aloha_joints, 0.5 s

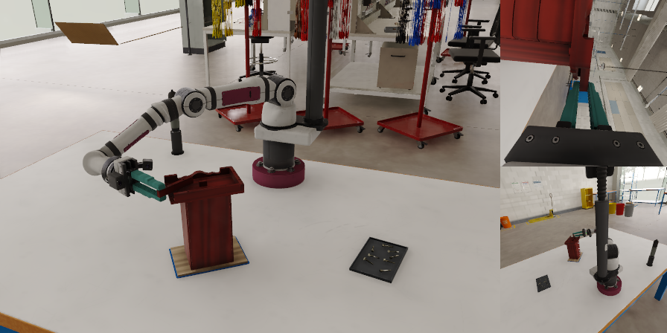R joints 32 81 37 39 127 -74, 556 -67 204, 32 95 0, 0 0 100, 15. Camera 1274 463 649, -83 -37 -41, -40 92 -2
[0.556, 1.412, 0.646, 0.681, 2.212, -1.283, 0.19]

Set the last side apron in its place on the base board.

[0.557, 1.427, 0.631, 0.677, 2.209, -1.277, 0.33]
